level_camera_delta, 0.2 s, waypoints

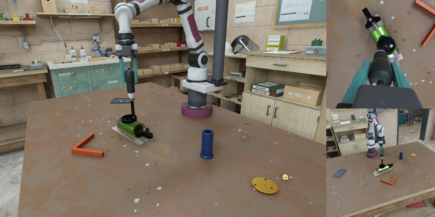R -140 163 784, 0 100 1, -99 0 -11, 37. Camera 408, -1 35 94, 100 3 0

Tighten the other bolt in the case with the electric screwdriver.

R500502500500500500490
